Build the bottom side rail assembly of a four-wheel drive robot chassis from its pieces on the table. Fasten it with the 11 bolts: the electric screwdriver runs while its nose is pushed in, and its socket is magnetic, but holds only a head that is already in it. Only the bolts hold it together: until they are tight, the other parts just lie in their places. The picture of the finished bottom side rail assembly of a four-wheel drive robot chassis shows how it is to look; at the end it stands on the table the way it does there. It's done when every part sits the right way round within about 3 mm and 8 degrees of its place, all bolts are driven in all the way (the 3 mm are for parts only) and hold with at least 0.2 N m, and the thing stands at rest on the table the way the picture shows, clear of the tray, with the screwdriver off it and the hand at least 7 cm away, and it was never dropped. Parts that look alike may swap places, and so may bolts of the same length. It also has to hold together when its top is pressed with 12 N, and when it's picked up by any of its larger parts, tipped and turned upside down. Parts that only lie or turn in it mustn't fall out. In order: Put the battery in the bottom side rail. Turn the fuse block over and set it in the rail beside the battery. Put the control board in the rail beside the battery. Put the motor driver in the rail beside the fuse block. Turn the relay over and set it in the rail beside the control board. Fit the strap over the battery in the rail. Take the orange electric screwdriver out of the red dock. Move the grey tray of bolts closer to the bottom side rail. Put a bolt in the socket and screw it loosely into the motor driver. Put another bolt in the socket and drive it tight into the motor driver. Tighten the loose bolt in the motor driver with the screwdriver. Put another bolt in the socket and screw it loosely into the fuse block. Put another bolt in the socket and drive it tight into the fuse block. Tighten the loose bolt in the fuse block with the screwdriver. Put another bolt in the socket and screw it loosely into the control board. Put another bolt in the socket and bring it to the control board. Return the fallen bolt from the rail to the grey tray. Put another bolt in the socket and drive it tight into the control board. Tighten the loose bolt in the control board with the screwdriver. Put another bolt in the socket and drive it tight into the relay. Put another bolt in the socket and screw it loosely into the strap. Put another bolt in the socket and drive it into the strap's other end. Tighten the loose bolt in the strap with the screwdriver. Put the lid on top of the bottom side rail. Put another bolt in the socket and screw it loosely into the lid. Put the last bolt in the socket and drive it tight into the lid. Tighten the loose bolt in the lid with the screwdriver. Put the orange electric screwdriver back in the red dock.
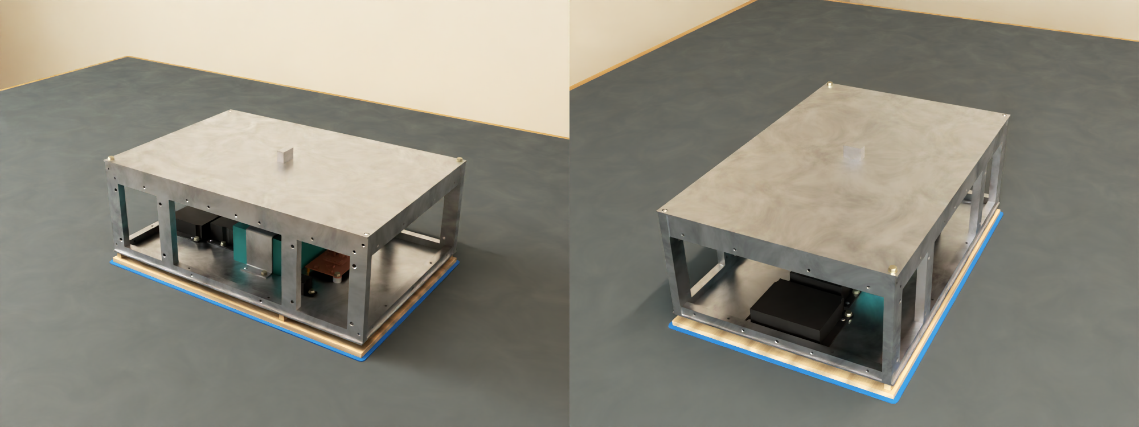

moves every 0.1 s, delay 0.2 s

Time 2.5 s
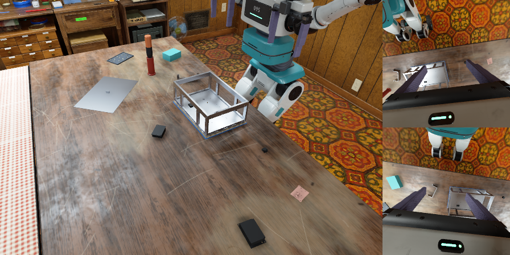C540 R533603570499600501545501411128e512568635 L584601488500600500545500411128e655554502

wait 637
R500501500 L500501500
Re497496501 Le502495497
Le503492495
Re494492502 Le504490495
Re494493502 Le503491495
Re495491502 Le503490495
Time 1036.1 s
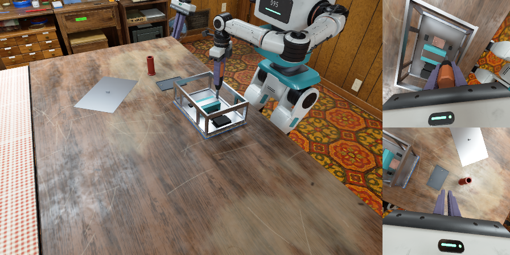C540 R477631589474595485427491568010e519578670 L529653515500600499551501586034e584590465

hold
hold
hold
L500506499
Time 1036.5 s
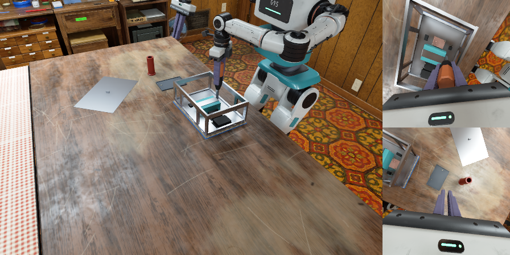C540 R477631590474595485427491568010e519578670 L528653515500600499551501586034e584590465

hold
hold
hold
hold
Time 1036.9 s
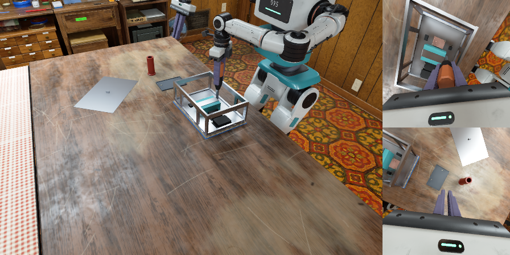C540 R477631590474595485427491568010e519578670 L528653515500600499552501586034e584590465

hold
hold
hold
hold
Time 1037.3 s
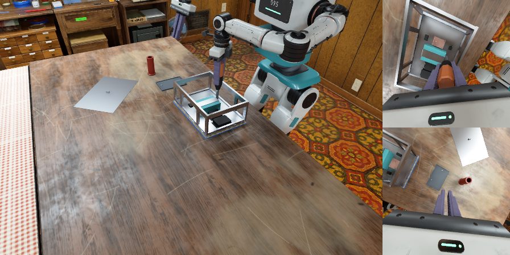C540 R477631590474595485427491568010e519578670 L528653515500600499552501586034e584590465

hold
L500504500
L500500499
L500496500
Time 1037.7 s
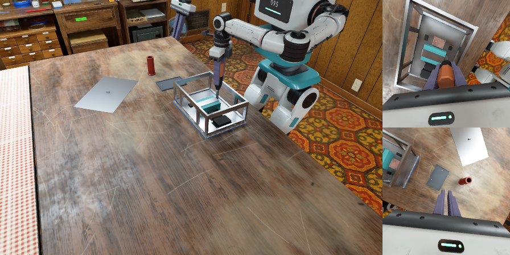C540 R477631590474595485427491568010e519578670 L528653515500600499552501586034e584590465

L500493500
L500486500
L500477500
L497472497
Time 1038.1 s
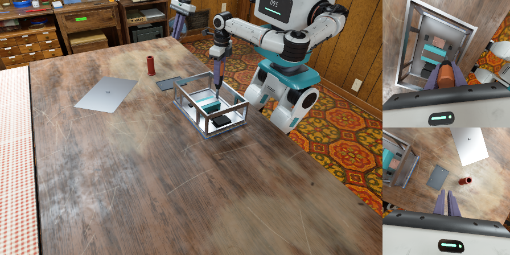C540 R477631589474595485427491568010e519578670 L528651515500600499552501586034e584589465

L491467493
L479473483
L468487474
L463497469
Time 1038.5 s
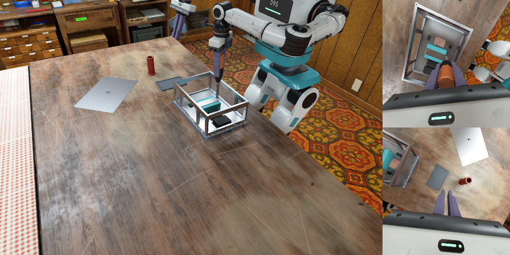C540 R477631589474595485427491568010e519578670 L526639513500600499552501586034e583582466

L462499469
L468503474
L477509481
L486516489
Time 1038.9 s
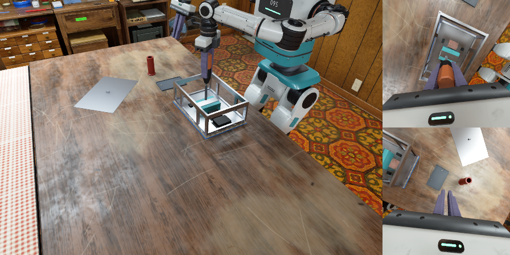C540 R477631589474595485427491568010e519578670 L510638500501600499551500586034e578581472

L494522496
L499521499
L501516500
L501509500
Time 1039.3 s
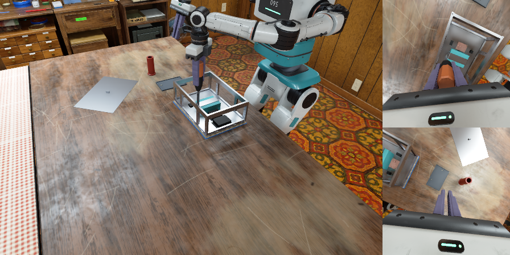C540 R477631589474595485427491568010e519578670 L505644496500600499552501586034e577584474

L500503500
hold
hold
hold
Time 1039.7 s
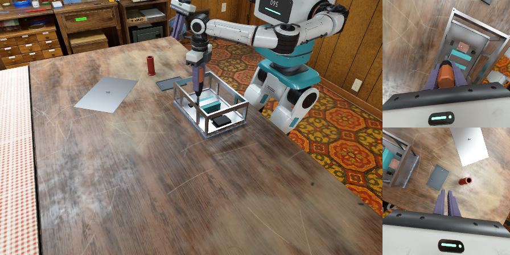C540 R477631589474595485427491568010e519578670 L505649496500600499552501586034e577587473

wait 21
L501499500
L501501501
L502502501
L502502502
hold
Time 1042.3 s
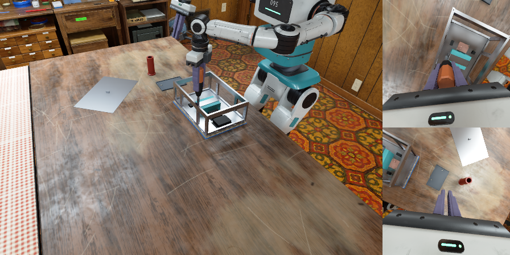C540 R477631589474595485427491568010e519578670 L506650496500600499552501586034e577587473

L501499501
hold
hold
L500499500
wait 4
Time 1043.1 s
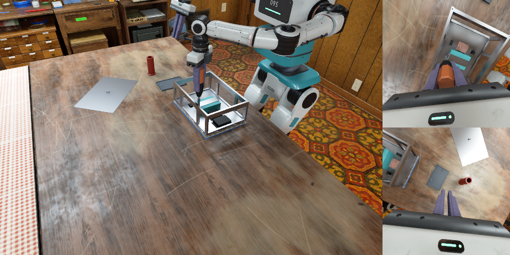C540 R477631589474595485427491568010e519578670 L506650497500600499552501586034e578587473

hold
L500501500
L500504500
L500505500
L500505500
L500506500
L500505500
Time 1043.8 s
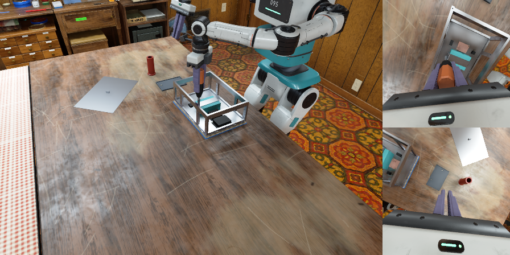C540 R477631590474595485427491568010e519578670 L506651497500600499552501586034e578588473

L500505500
L500505500
L500505500
L500506500
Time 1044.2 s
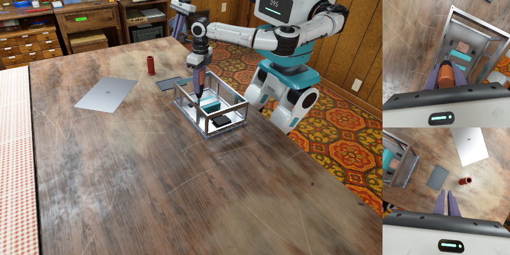C540 R477631589474595485427491568010e519578670 L506652497500600499552501586034e577588473

hold
hold
L500506500
hold
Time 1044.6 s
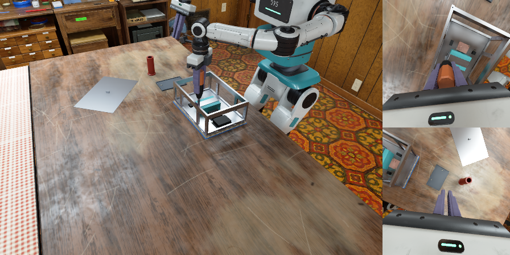C540 R477631590474595485427491568010e519578670 L506653497500600498552501586034e577589473

hold
L500506500
hold
L500506500
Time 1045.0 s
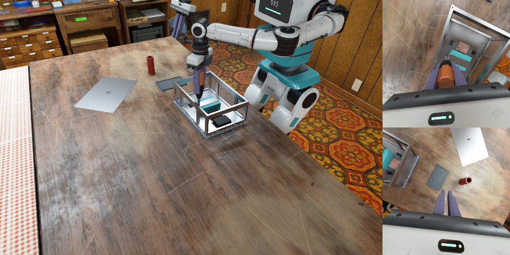C540 R477631590474595485427491568010e519578670 L506653497500600498552501586034e577589473

hold
hold
L500506500
hold
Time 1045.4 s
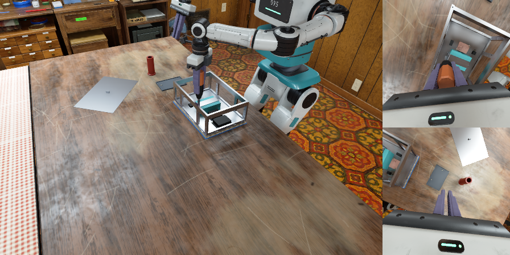C540 R477631590474595485427491568010e519578670 L506653497500600498552501586034e577589473

hold
L500506500
hold
L500507500
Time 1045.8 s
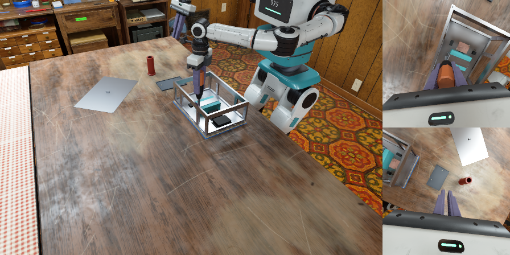C540 R477631590474595485427491568010e519578670 L506653497500600498551501586034e577589473

hold
hold
L500506500
hold
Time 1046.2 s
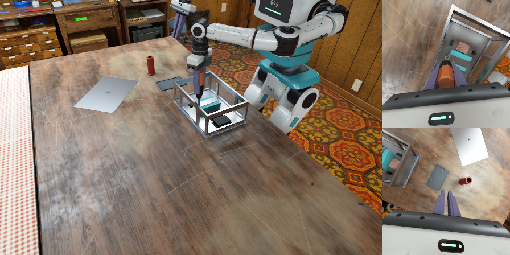C540 R477631590474595485427491568010e519578670 L506653497500600498551501586034e577589473

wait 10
L500505500
L500503500
L500501500
L500500500
hold
hold
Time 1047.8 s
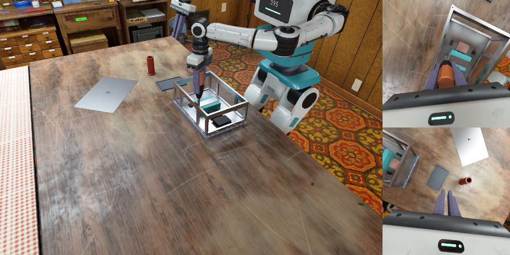C540 R477631590474595485427491568010e519578670 L506653497500600498552501586034e577589473

L500503500
L500505500
L500507500
L500507500
L500507500
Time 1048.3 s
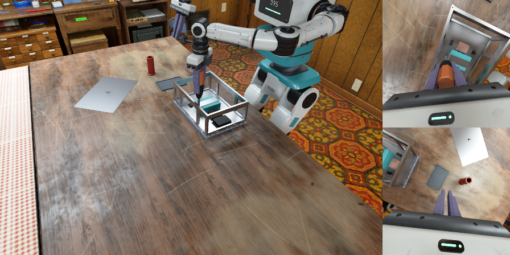C540 R477631590474595485427491568010e519578670 L506653497500600499551501586034e577589473

hold
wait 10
L500504500
L500500500
L500496500
